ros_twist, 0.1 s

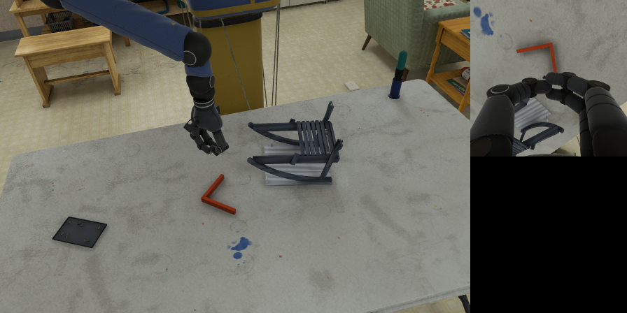R 753 -238 191, -1 2 -100, -84 -55 0, 0, tips 0 -6 157, 15 4 159, -15 5 159. Base. Camera 1747 -315 1038, -74 11 -66, 21 98 -7

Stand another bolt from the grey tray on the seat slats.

twist: {linear: {x: -0.015, y: 0.233, z: 0.001}, angular: {x: -0.03, y: 0.04, z: -0.09}}
gripper: {position: 0.000}
thumb: {thumb_x: 0.000, thumb_y: 0.000, thumb_z: 0.000}
index: {index_x: 0.000, index_y: 0.000, index_z: 0.000}
middle: {middle_x: 0.000, middle_y: 0.000, middle_z: 0.000}
cmd_vel: {linear: {x: 0.000, y: 0.000}, angular: {z: 0.00}}
